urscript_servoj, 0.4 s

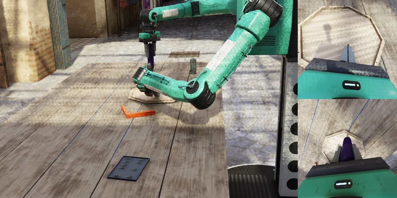R joints 82 44 -86 99 -96 89 -80, 599 -225 187, 0 1 -100, -71 -70 0, 33. L joints 38 22 -54 84 88 -69 112, 542 -21 23, -20 -74 -64, -96 26 0, 2. Torso joints 643. Base. Camera 268 1773 589, 17 -94 -31, -99 -16 -5
servoj([1.4302, 0.7765, -1.4993, 1.7361, -1.6731, 1.5550, -1.3975]) # right
rq_move(178) # right
servoj([0.6696, 0.3891, -0.9506, 1.4725, 1.5321, -1.2066, 1.9629]) # left
rq_move(251) # left
set_torso([0.643])
set_base([0.000, 0.000, 0.0000])

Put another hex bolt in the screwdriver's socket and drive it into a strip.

servoj([1.4526, 0.7805, -1.4880, 1.7483, -1.6596, 1.5805, -1.3896]) # right
rq_move(201) # right
servoj([0.6689, 0.3879, -0.9539, 1.4699, 1.5260, -1.2044, 1.9651]) # left
rq_move(255) # left
set_base([0.000, 0.000, -0.0002])
